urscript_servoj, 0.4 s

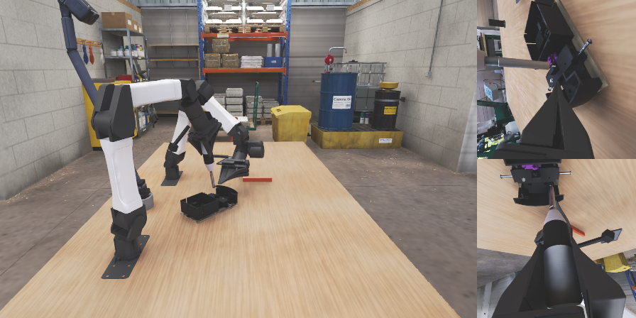R joints 56 -3 90 59 90 0, 254 -12 211, 30 46 -84, -83 56 0, 36. L joints 20 21 110 44 30 5, 299 57 75, -25 -83 -50, 16 48 -87, 0. Camera 368 -1014 498, 0 96 -30, 100 -1 -1
servoj([0.9733, -0.0459, 1.5734, 1.0337, 1.5636, -0.0044]) # right
rq_move(132) # right
servoj([0.3420, 0.3638, 1.9280, 0.7659, 0.5271, 0.0815]) # left
rq_move(255) # left

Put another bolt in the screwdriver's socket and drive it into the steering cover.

servoj([0.9733, -0.0553, 1.6318, 0.9919, 1.5630, -0.0010]) # right
rq_move(166) # right
servoj([0.3454, 0.3730, 1.9492, 0.7334, 0.5486, 0.0961]) # left
